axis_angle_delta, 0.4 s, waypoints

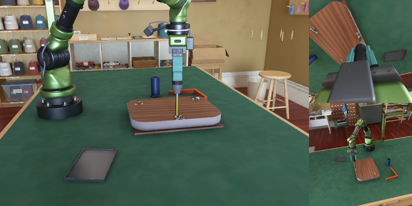R 403 -261 185, 0 0 -100, -25 -97 0, 32. Camera 200 -1078 375, 15 94 -32, 99 -16 -1

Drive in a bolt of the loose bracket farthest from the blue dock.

position: 0.0 0.0 -0.5; gripper: 0.1
